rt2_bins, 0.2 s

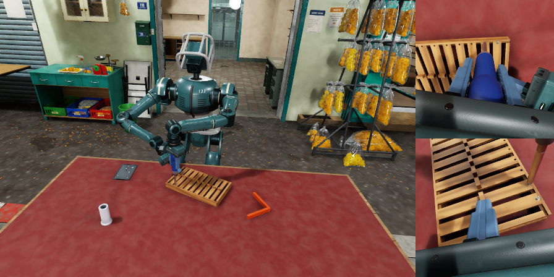R 470 20 823, 32 74 -59, 92 -40 0, 0. L 561 31 923, 0 0 -100, -53 -85 0, 36. Base. Camera 1544 399 1625, -87 -18 -47, -22 98 3

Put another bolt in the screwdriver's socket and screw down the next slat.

0 128 128 128 128 128 128 254 128 128 126 128 128 128 255 128 128 128
